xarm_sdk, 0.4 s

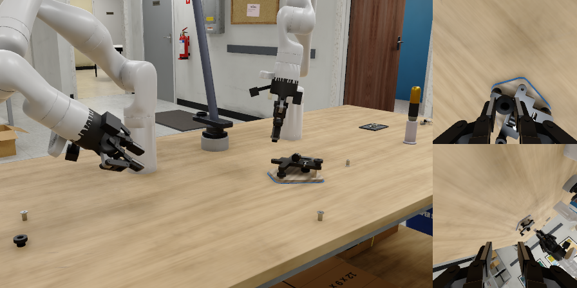R 389 -520 918, 0 80 -60, -71 43 57, 37. L 356 -52 901, 0 -19 -98, -71 69 -13, 25. Camera 1216 -934 1189, -76 59 -26, 61 79 0
right.set_servo_cartesian([389.4, -520.1, 917.6, 136.7, 34.4, -149.3])
right.set_gripper_position(364)
left.set_servo_cartesian([355.9, -51.7, 900.7, -172.4, -7.8, -135.3])
left.set_gripper_position(246)

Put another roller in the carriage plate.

right.set_servo_cartesian([372.5, -600.5, 889.8, 153.6, 23.8, -141.0])
left.set_servo_cartesian([337.6, -35.9, 855.6, -179.5, -0.2, -135.2])
left.set_gripper_position(0)
